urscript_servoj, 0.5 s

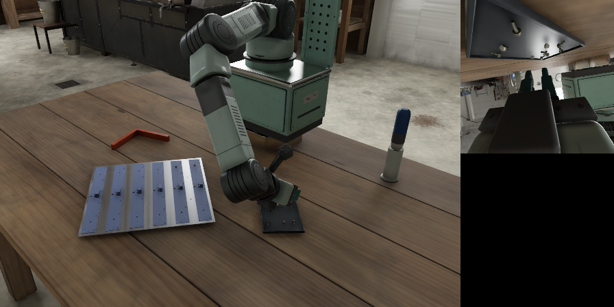R joints -13 85 39 70 -12 83 41, 283 280 48, -83 -7 -55, 8 -100 0, 20. Camera 975 748 609, -63 -61 -48, -70 72 0
servoj([-0.2300, 1.4810, 0.6878, 1.2297, -0.2113, 1.4432, 0.7178])
rq_move(201)

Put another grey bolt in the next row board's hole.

servoj([-0.2520, 1.5264, 0.6783, 1.1737, -0.2122, 1.4544, 0.7043])
